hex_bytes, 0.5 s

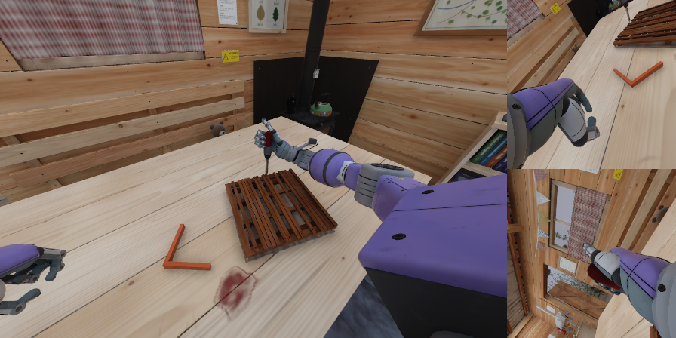R 7 281 537, -83 -35 -44, -44 -8 89, 0, tips 67 94 79, 21 46 84, 5 41 79, -11 38 71. L -392 372 115, -1 100 -1, -9 -1 -100, 4, tips 18 -33 106, 18 -61 108, 7 -44 74, -10 -40 66. Base. Head -38 38. Camera 515, 0 61 79, 100 0 0

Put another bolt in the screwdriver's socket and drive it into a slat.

800800800800800800FFF800800800800800800800800800800800800800800800800800800F3B800800800800800800800800800800800800800800800800800
